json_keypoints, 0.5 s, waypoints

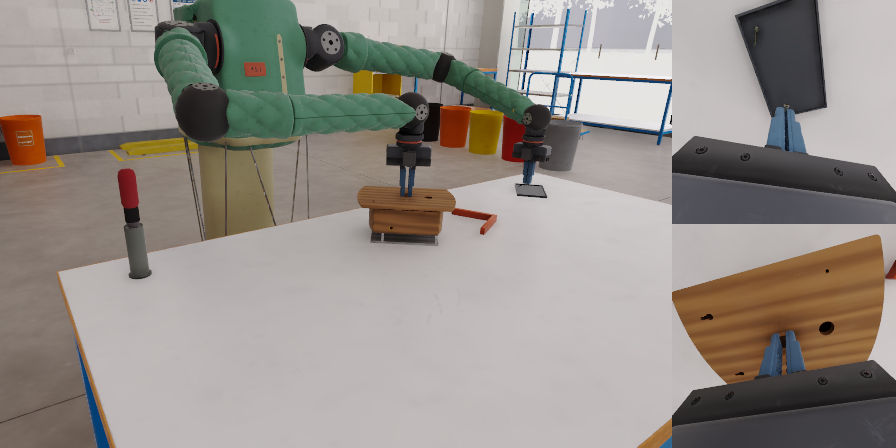R 666 138 121, 0 0 -100, 64 77 0, 8. L 609 742 53, -1 0 -100, 98 22 -1, 2. Camera 1578 -705 477, -78 53 -34, 56 83 1
{"right": {"points": [665.9, 137.2, 240.7, 656.8, 127.2, 120.7, 674.4, 148.4, 120.7]}, "left": {"points": [609.8, 741.2, 173.1, 619.5, 744.2, 53.1, 598.2, 739.4, 53.2]}}

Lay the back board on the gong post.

{"right": {"points": [664.3, 138.8, 234.3, 657.5, 131.5, 114.3, 670.6, 147.2, 114.3]}, "left": {"points": [609.7, 741.1, 173.4, 618.7, 743.8, 53.3, 598.9, 739.4, 53.4]}}
